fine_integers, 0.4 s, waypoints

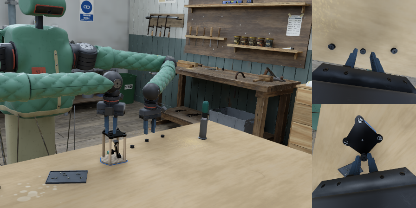R 628 86 912, 0 -1 -100, 70 71 0, 21. L 515 390 823, 0 0 -100, 0 -100 0, 38. Camera 1699 -584 1344, -74 63 -24, 64 77 5
62750,8611,91168,11955,28996,-61,2107,51504,39017,82274,-31383,-26,-8,3795

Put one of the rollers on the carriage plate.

62773,8660,90548,11966,29007,-60,0,51497,39025,82270,-31384,-28,-6,3795
